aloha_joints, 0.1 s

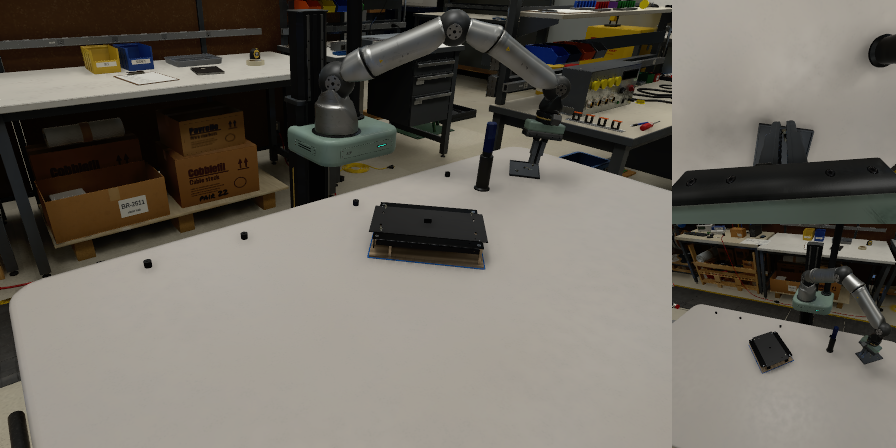R joints -41 58 9 65 -13 64 -89, 503 444 71, -3 -13 -99, -63 -77 12, 6. Torso joints 497. Base. Camera 1297 -916 576, -72 52 -46, 59 81 1
[-0.710, 1.020, 0.157, 1.127, -0.232, 1.120, -1.549, 0.05, 0.497, 0.000, 0.000, 0.000]

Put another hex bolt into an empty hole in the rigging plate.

[-0.687, 1.025, 0.108, 1.084, -0.269, 1.145, -1.532, 0.00, 0.497, 0.000, 0.000, 0.000]
